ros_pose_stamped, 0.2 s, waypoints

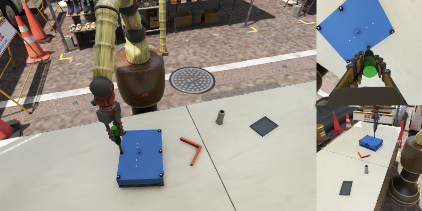R 641 -198 244, 2 -1 -100, 73 -69 2, 30. Base. Camera 1221 -98 961, -70 13 -70, 22 98 -4
pose: {position: {x: 0.6410, y: -0.1983, z: 0.2442}, orientation: {x: 0.918, y: 0.396, z: 0.007, w: 0.008}}
gripper: {position: 0.0300}
base: {forward: 0.0000, left: 0.0000, turn_left: 0.000}

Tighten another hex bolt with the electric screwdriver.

pose: {position: {x: 0.6395, y: -0.1976, z: 0.2374}, orientation: {x: 0.918, y: 0.396, z: 0.006, w: 0.005}}
gripper: {position: 0.0000}
